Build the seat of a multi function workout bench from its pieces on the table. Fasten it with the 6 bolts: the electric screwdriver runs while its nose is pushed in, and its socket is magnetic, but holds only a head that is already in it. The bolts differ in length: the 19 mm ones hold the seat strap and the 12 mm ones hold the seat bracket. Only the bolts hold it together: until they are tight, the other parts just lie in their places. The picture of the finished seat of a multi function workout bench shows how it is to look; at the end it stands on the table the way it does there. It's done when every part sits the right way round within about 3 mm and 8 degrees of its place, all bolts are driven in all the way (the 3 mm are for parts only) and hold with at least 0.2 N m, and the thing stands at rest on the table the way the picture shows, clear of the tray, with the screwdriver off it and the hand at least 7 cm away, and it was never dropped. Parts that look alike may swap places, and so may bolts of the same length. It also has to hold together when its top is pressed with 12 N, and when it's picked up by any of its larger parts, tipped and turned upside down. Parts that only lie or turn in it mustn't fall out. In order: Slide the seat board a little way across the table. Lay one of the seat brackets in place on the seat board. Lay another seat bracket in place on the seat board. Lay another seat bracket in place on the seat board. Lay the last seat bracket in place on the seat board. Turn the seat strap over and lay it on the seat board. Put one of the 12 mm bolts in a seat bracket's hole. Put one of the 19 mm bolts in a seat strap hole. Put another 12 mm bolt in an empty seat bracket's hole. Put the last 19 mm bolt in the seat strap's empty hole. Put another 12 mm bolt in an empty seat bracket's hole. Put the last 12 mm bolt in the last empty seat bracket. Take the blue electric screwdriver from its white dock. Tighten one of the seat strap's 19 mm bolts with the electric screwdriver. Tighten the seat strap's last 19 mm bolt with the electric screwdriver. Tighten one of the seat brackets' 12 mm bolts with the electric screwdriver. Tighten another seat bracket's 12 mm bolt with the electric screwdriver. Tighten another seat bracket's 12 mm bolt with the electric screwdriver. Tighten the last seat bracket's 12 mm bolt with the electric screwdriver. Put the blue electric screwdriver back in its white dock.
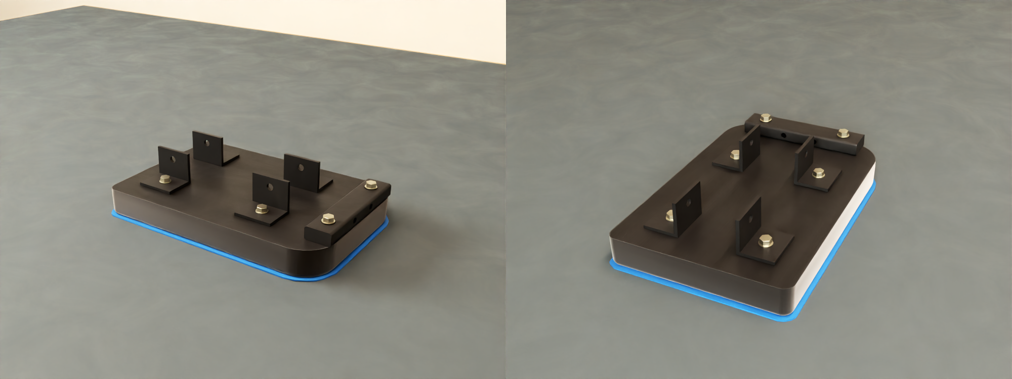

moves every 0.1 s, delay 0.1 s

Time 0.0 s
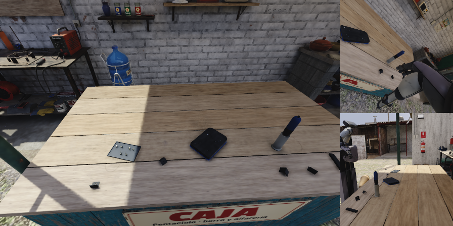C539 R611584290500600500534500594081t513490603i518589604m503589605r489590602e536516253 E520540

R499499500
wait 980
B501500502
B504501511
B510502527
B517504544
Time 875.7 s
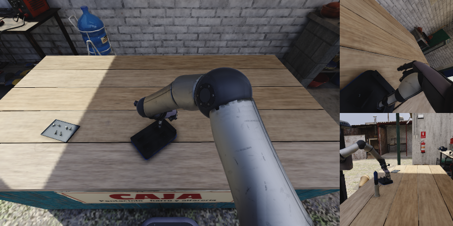C550 R498634350502600502576497565061t513490603i513589604m505537563r492534555e523542295 E500550

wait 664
R499499499500499499500t500507501i500492501
R497499501501496499500t501512498i500484493
R495498502501493498500t500516491i500484488
R495498503502492498500t500514487i500489487
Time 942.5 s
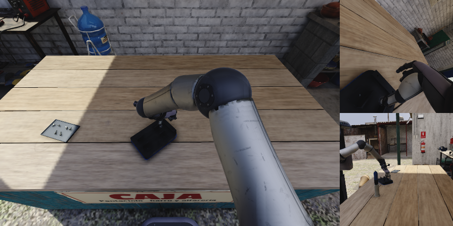C550 R498634351502600503575496566044t513499603i513575601m505537562r492534555e522542295 E500550

R495498502501493498500t500510490i501491494
R496499501501495499500t500510494i501490498
R496499501501496499500t501510498i502488500
R497499500501497500500t501512500i500495500
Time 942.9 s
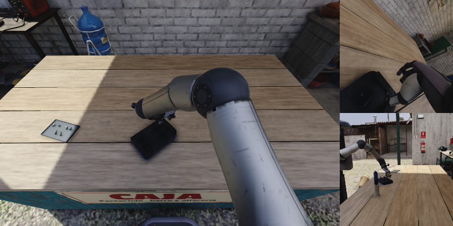C550 R497634352504600504569494572020t513515591i514560592m505537562r492534555e521542294 E500550

R498499500501497500500t501509500i500495500
Rt499497499i500498499
Rt500497499i501495498m500500497r500500498
Rt500499499i501494498
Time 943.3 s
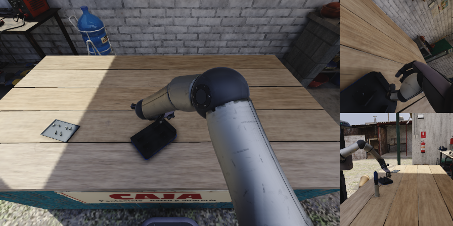C550 R496634352504600505567493574014t514519590i515555591m505537561r492534555e521542294 E500550

Rm500500497r500500498
Rt500503499m500500497r500500498
Rt500504499r500500498
Rm500500497r500500498
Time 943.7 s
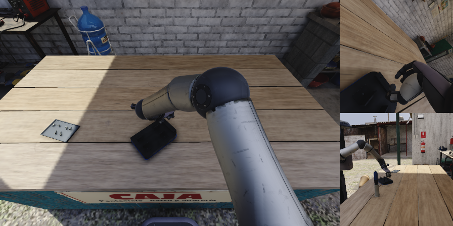C550 R496634352504600505567493574009t514522589i515551590m505537558r492534552e521542294 E500550

Rt500501501i499504502m500500505r500500504
hold
Rm500500502
Rm500500502r500500501 B500501500
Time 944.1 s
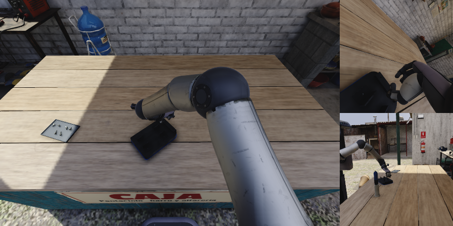C550 R496634352504600505567493574009t514524590i515554591m505537561r492534555e521542294 E500550

B500506500
B500514500
B500524501
R496499499500500499500 B500533501
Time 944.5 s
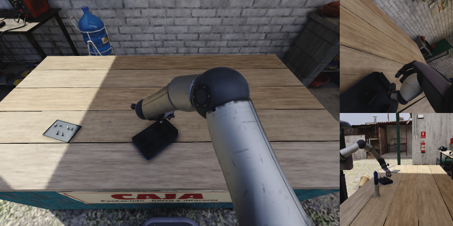C551 R492634354504600505567494574009t514524590i515555592m505536562r492534556e516542296 E500550

B500541501
B500548501
B500554502
B499560502
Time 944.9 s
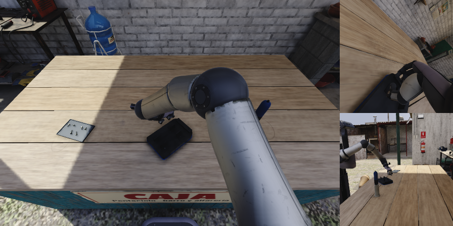C550 R490633353504600505568493573009t514524590i515555592m505536562r492534556e514541295 E500550

B499565502
B500569502
B500572502
R500500500 B500574502
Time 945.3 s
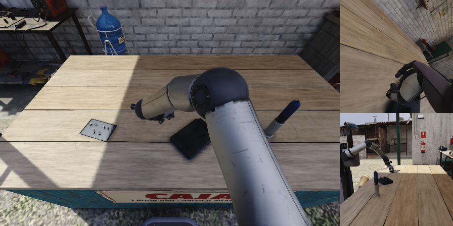C549 R491632356504600505568493573009t514524590i515555592m505536562r492534556e519540297 E500550

B499575502
B500574502
B500572502
B500570502
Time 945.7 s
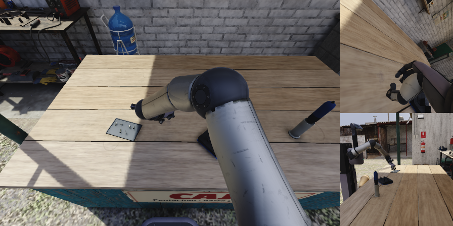C550 R489630356505600505567493574009t514524590i515555592m505536562r492534556e513537299 E500550

B499567502
B499562502
B500556502
B500550502
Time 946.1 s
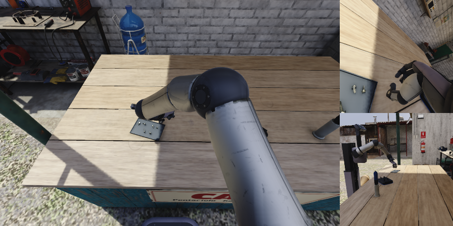C551 R490637349505600505568493573009t514524590i515555592m505536562r492534556e515545291 E500550

B500543501
B500535501
B500526501
B500517501
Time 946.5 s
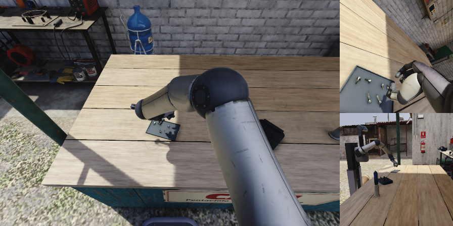C550 R493633354505600505569493572009t514524590i515555592m505536562r492534556e517541295 E500550

B500509500
hold
R501499500
hold
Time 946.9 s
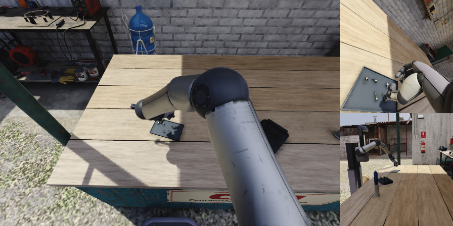C550 R497633354505600505568493573009t514524590i515555592m505536562r492534556e521541296 E500550

hold
hold
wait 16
R499501500500499500500
R498509502502494498500e502507504
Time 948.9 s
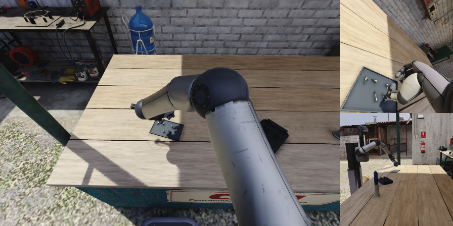C550 R496633354504600505568493573009t514524590i515555592m505536562r492534556e521541296 E500550

R497517504503488497500e502513507
R496522505504485497500
R495522506504485497500e501516508
R496519505503488498500
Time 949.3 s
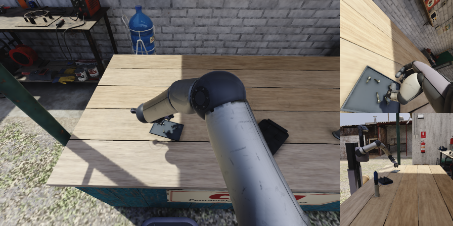C550 R496638356506599509558489581009t514524590i515555592m505536562r492534556e521545298 E500550

R497515504503490498500e504514507
R498511503502493499500
R499508502502495499500
R499504501502496499500
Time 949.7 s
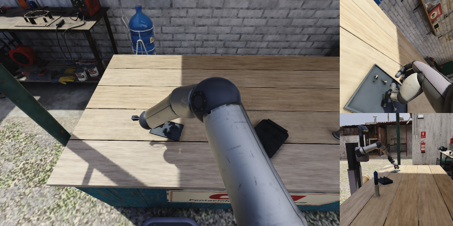C550 R495643357507599512549486586009t514524590i515555592m505536562r492534556e522549300 E500550

R499503501
hold
R499500500500499500500
hold
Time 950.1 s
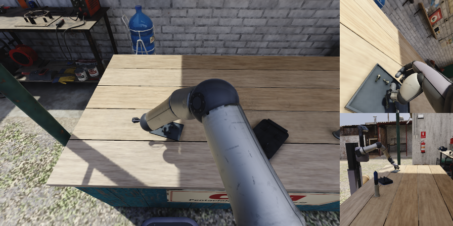C550 R495649354508599514546484587009t514524590i515555592m505536562r492534556e522554296 E500550

R500499499
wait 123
R498502500e502504502
R495506500e504512505
R493510501500501500500
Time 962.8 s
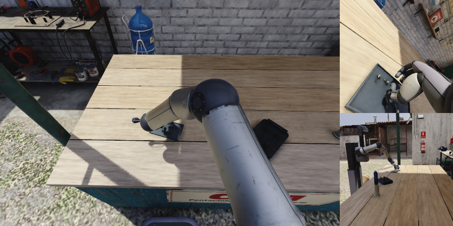C550 R495649354508599514546484588009t514524590i515555592m505536562r492534556e522555296 E500550

R494511501e502516506
R496511501
R498510500
R499508500
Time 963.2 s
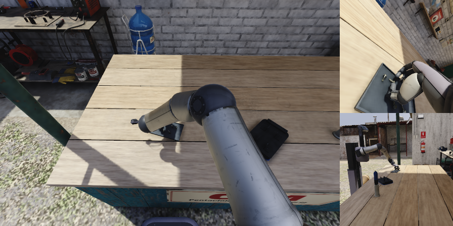C550 R493652354508599514546484587009t514524590i515555592m505536562r492534556e522559298 E500550

hold
Rt501500501
hold
hold
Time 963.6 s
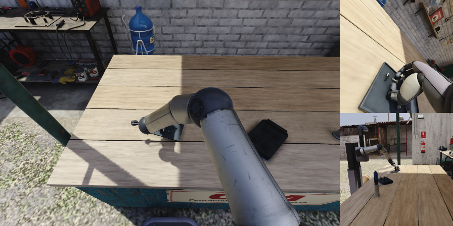C550 R492650359508599514546484587008t514525590i515555592m505536562r492534556e522557302 E500550

hold
hold
Rt502499502
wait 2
Rt501503501i500496500
Rt501501500i501498499m500500499
Rt501504499i501496498m500500498r500500498
Rt501505498i501494497m500500497
Rm500500497r500500497
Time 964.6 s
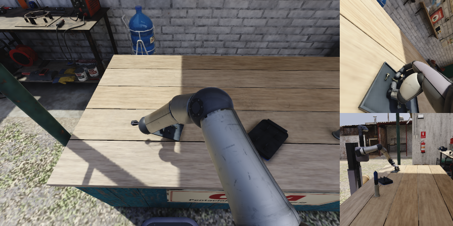C550 R492650359508599514546484587005t515527589i515552591m505536562r492534555e522557302 E500550

Rt500504499m500500497
Rt500501500i500500501m500500497r500500498
Rt500503500i500498501r500500498
Rt500503500i500497500m500500497r500500498
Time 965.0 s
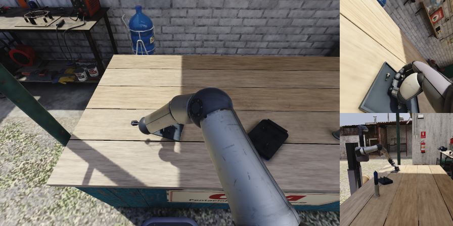C550 R492651359508599514546484587000t515531588i516547589m506536557r492534552e522557302 E500550

Rt500504499i500496499r500500498
Rm500500498r500500498
Rt500504499m500501498r500501498
Ri501496499
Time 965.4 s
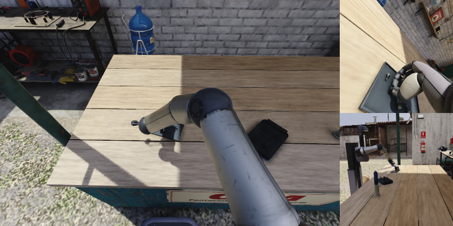C550 R492651359508599514546484587000t515533589i516546590m506536554r492534549e522557302 E500550

Rr500501499
Rt501504498i501495498r500501499
Rt501505498
Rr500501499
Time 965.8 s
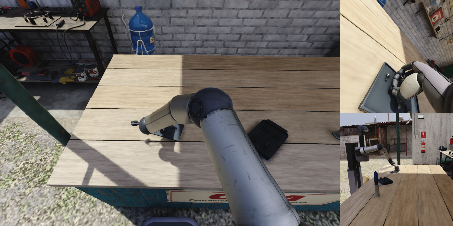C550 R492650359508599514546484587000t515533589i516545591m506537553r492536548e522557302 E500550

hold
hold
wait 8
Rt501504498i501496498
R500498500t500503499i500497499
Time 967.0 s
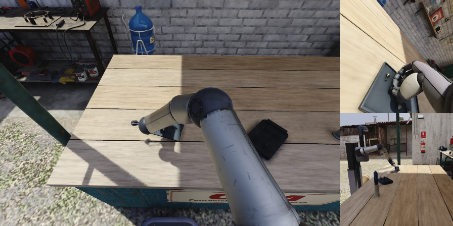C550 R492650359508599514546484587000t515533589i516545591m506537553r492536547e522557302 E500550

R500495500
R500490500t500502499i500498499r500500501
R500486500m500500501r500499501
R500484500
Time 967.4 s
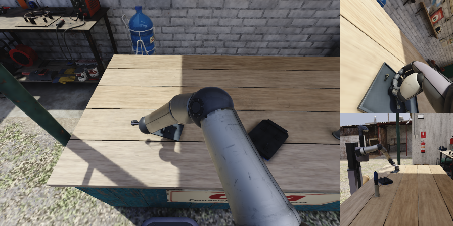C550 R492649359508599514546484587000t515533590i516545591m506537553r492536547e522555302 E500550

R499486499m500500502r500499501
hold
Rr500500501
Rm500500501r500500501
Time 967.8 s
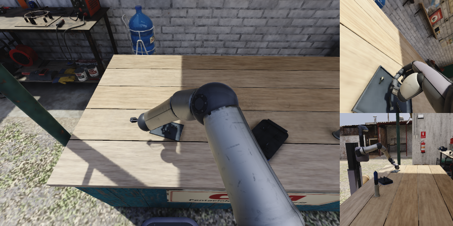C550 R492645359508599514546484587000t515533589i516545591m506537555r492535549e523552301 E500550

Ri500499499
Rr500500501
Ri500498499
hold
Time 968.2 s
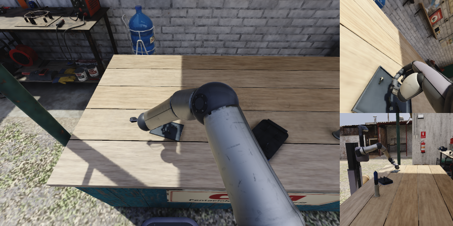C550 R492645359508599514546484587000t515533589i516546591m506537556r492535550e523552301 E500550

Rm500500501
hold
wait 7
Rt501501500
hold
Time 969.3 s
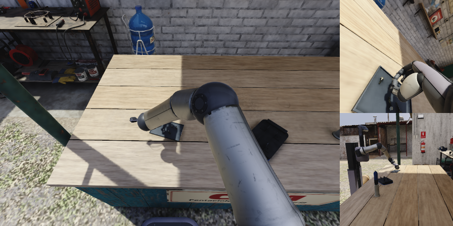C550 R492645359508599514546484587000t515533589i516546591m506537556r492535550e523552301 E500550

hold
Rt500502499
hold
hold
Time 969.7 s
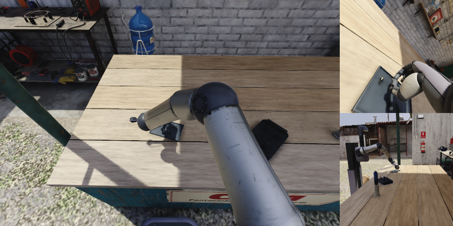C550 R492645359508599514546484587000t515533590i516545591m506537556r492535550e523552301 E500550

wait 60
R501499499
R510499499499501499500
R522498498498503497500
R537498497496505495500
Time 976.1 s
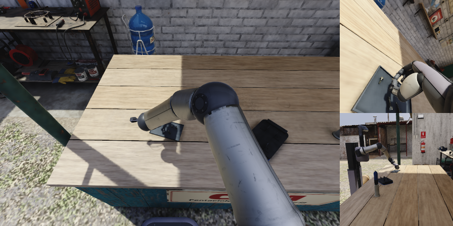C550 R494645359508599513547484587000t515533590i516545591m506537556r492535550e524552301 E500550

R549499495494507494500e525491502
R557497494493507493500
R562496493493508493500
R563495493493508492500
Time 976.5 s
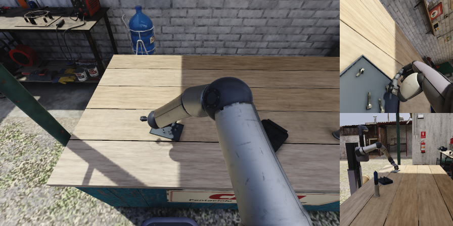C550 R510644357516599506552487585000t515533590i516545591m506537556r492535550e532548302 E500550

R562496493492508493500e530491498
R562496495492507493500
R563497496492507493500
R565497496492507493500e530497497
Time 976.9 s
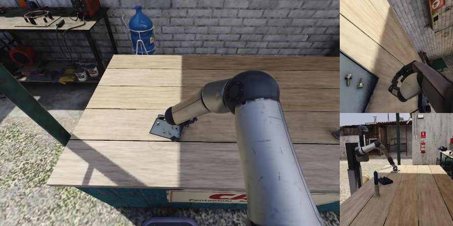C550 R531643355523597496558489581000t515533590i516545591m506537556r492535550e542545301 E500550

R564497496492507493500i500499500
R565497496491507493500
R564497496491507493500e528502496
R565495497491507493500
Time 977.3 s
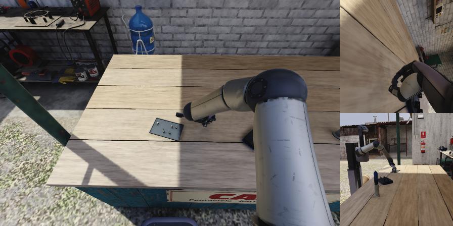C550 R553646349530594485564492577000t515533590i516546591m506537556r492535550e551548295 E500550

R565494497491507493500t500502499i501498499
R565493496492507494500
R565493494492507494500i500498499e526505495
R565495493491507494500
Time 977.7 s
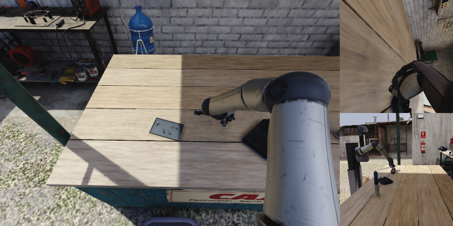C550 R574644348535590473569495572000t515533590i516545591m506537557r492535550e559549294 E500550

R565497493491507494500
R561499493491506494500
R555500493492506495500e520514497
R545500494494504496500
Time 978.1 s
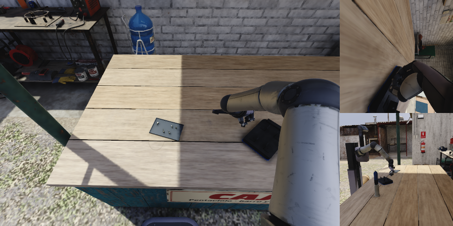C550 R595643345538584461574498567000t515533590i516545591m506537557r492535550e566553293 E500550

R535500496495504497500
R526500498496502497500
R519499499497502498500
R514498499498501498500
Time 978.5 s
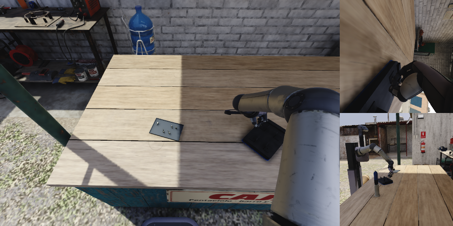C550 R606640349539580455577499564000t515533590i516545591m506537557r492535550e569553297 E500550

R511498498499501499500
R508499498
R506499498
R504499499
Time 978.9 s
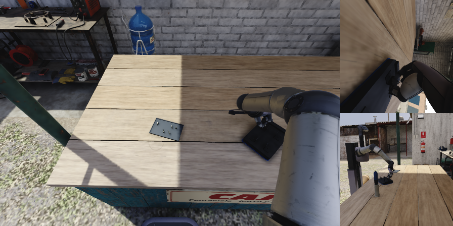C550 R611640348539579453577500563000t515533590i516545591m506537557r492535550e571554297 E500550

hold
hold
hold
hold
hold
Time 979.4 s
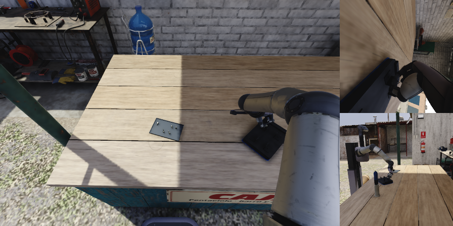C550 R612640348539579453577499563000t515533590i516545591m506537557r492535550e571554297 E500550

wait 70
Rt500501500
hold
Ri500497498
Rt500502499
hold
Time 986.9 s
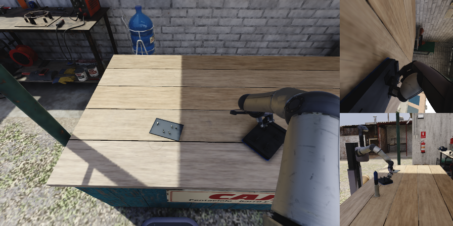C550 R612640348539579453577499563000t515533590i516545591m506537557r492535550e571554297 E500550

hold
hold
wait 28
Ri500498499
hold
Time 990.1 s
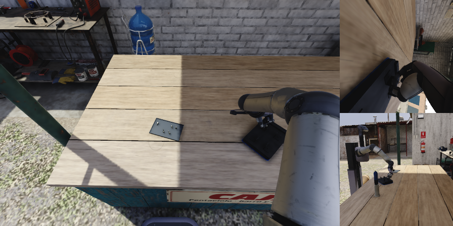C550 R612640348539579453577499563000t515533590i516545591m506537557r492535550e571554297 E500550

hold
hold
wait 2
R500500500497500498500t501503498i501497498
R501502501492500494500m500500499r500500499
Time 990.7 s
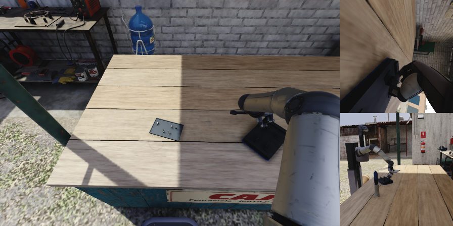C550 R612640348539579453577499563000t515533590i516545591m506537557r492535550e571554297 E500550

R502504502488500490500m500500498
R502505502486500488500
R502505501486500488500r500500499
R502504500488500490500
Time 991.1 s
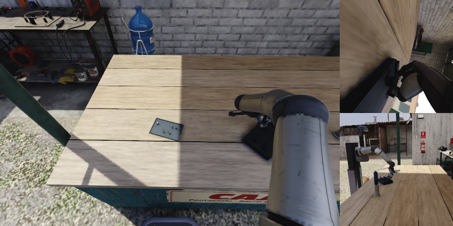C550 R613641349547568443577500563000t515533590i516545591m506537555r492535549e566563301 E500550

R501503500491500492500
R500502500494500495500
R500501500495500496500
R500500500496500497500
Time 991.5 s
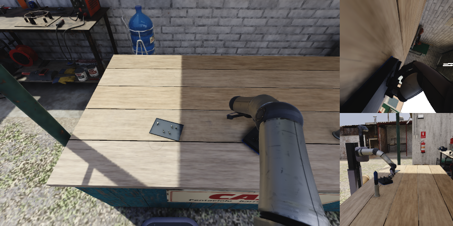C550 R614642348552557437577500563000t515533590i516545591m506537555r492535548e563569303 E500550

hold
hold
R499499499500500499500
hold
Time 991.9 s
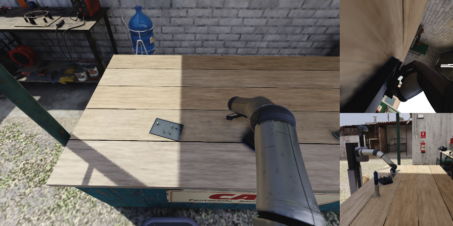C550 R614642349553554435577500563000t515533590i516545591m506537555r492535548e562571303 E500550

hold
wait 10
R500500499
R500501499
hold
